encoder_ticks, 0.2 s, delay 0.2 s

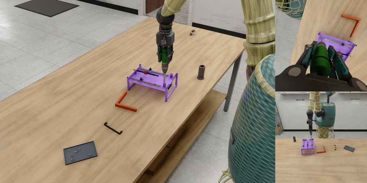R joints 164 10 -36 127 -1 -35 -107, 468 -530 271, -3 -3 -100, 94 -33 -2, 35. Torso joints 607. Base. Camera 414 646 946, 14 -78 -61, -99 -15 -3
3910,2158,1641,3488,2037,1649,827,35,607,0,0,2048

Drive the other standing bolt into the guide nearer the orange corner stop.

3908,2160,1641,3488,2037,1651,828,0,606,0,0,2048
